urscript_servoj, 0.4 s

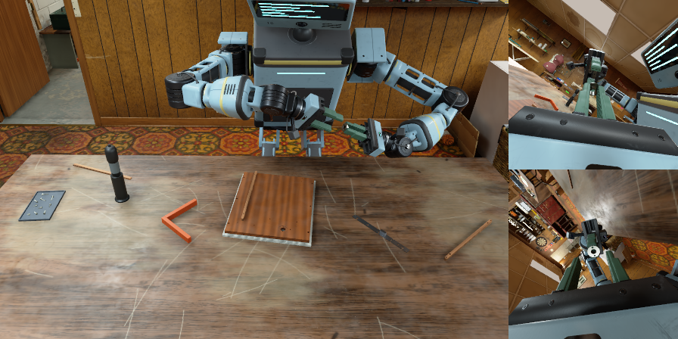R joints 122 29 -86 101 -46 42 69, 458 77 1031, -20 88 -44, -37 -48 -80, 46. L joints 78 63 -72 118 32 43 -117, 446 128 1006, 19 -88 44, -91 1 41, 14. Torso joints 360. Base. Camera 1527 -140 1587, -83 -2 -56, -2 100 0
servoj([2.1261, 0.5093, -1.5052, 1.7715, -0.7974, 0.7381, 1.2041]) # right
rq_move(148) # right
servoj([1.3621, 1.1064, -1.2651, 2.0581, 0.5575, 0.7424, -2.0445]) # left
rq_move(224) # left
set_torso([0.360])
set_base([0.000, 0.000, 0.0000])

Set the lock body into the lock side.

servoj([2.1248, 0.4996, -1.5098, 1.7703, -0.8027, 0.7288, 1.2077]) # right
servoj([1.3615, 1.1064, -1.2656, 2.0586, 0.5569, 0.7411, -2.0436]) # left
rq_move(254) # left
